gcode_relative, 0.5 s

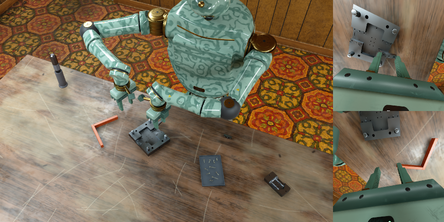R 427 -259 122, 0 0 -100, 94 -35 0, 47. L 430 -88 75, -2 0 -100, -96 29 2, 38. Base. Camera 1243 336 1279, -57 -27 -77, -41 91 -2

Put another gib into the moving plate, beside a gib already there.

T2 G91 G1 X4.7 Y-18.3 Z-31.6 A-0.1 B-0.1 C-7.2 S0.0
